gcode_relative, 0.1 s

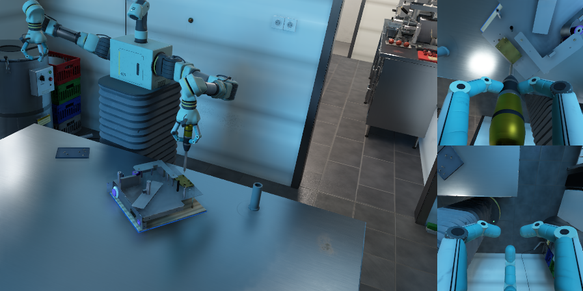R 356 -369 348, 0 0 -100, -34 -94 0, 36, tips 0 -26 133, 23 13 133, -22 13 133. L 407 556 238, 0 4 -100, 77 -64 -3, 28, tips 0 21 131, 18 -10 132, -20 -11 132. Base. Camera 1734 1353 1025, -80 -39 -46, -49 86 11

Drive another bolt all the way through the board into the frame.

T1 G91 G1 X0.0 Y0.0 Z0.0 A0.0 B0.0 C0.0 S36.0
T2 G91 G1 X1.0 Y0.0 Z-2.0 A0.0 B0.0 C0.0 S13.0
